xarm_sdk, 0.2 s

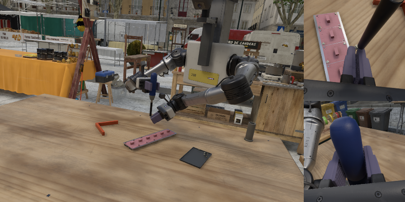R 497 -17 277, 26 96 2, 96 -26 0, 32. L 481 -11 101, 75 -36 -55, -43 -90 0, 3. Base. Camera 1240 689 501, -69 -66 -28, -71 70 9
right.set_servo_cartesian([497.0, -16.7, 277.0, 7.1, -89.0, -112.4])
right.set_gripper_position(286)
left.set_servo_cartesian([480.9, -11.4, 101.2, 179.7, -56.8, -25.3])
left.set_gripper_position(24)
base.move(0.0, 0.0, 0.0)

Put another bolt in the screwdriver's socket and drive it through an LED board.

right.set_servo_cartesian([497.0, -16.7, 274.0, 13.7, -88.9, -119.0])
right.set_gripper_position(2)
left.set_servo_cartesian([482.5, -11.8, 100.6, 179.8, -60.3, -25.4])
left.set_gripper_position(49)
